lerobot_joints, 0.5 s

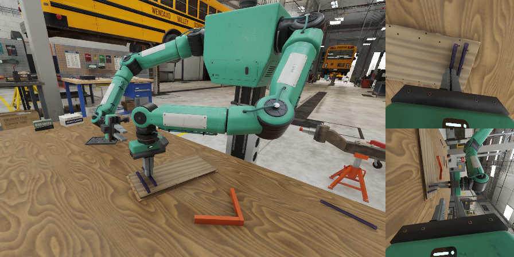R joints 61 53 -108 75 10 65 128, 551 -245 885, 5 100 -8, -9 8 99, 24. L joints 50 4 -73 73 -132 89 136, 566 -62 803, 0 0 -100, 96 -28 0, 3. Torso joints 729. Base. Camera 883 384 1155, -74 -59 -33, -64 77 4
{"right_j1.pos": 61.4, "right_j2.pos": 53.1, "right_j3.pos": -107.8, "right_j4.pos": 74.9, "right_j5.pos": 9.7, "right_j6.pos": 64.7, "right_j7.pos": 127.9, "right_grip.pos": 21, "left_j1.pos": 49.6, "left_j2.pos": 4.4, "left_j3.pos": -72.7, "left_j4.pos": 72.9, "left_j5.pos": -132.2, "left_j6.pos": 88.6, "left_j7.pos": 136.2, "left_grip.pos": 2, "t1.pos": 729.0, "forward.pos": 0.0, "left.pos": 0.0, "turn_left.pos": 0.0}

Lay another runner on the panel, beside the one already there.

{"right_j1.pos": 61.4, "right_j2.pos": 53.1, "right_j3.pos": -107.8, "right_j4.pos": 74.9, "right_j5.pos": 9.7, "right_j6.pos": 64.7, "right_j7.pos": 127.9, "right_grip.pos": 21, "left_j1.pos": 49.2, "left_j2.pos": 4.5, "left_j3.pos": -72.7, "left_j4.pos": 72.6, "left_j5.pos": -132.4, "left_j6.pos": 87.6, "left_j7.pos": 135.9, "left_grip.pos": 0, "t1.pos": 729.0, "forward.pos": 0.0, "left.pos": 0.0, "turn_left.pos": 0.0}
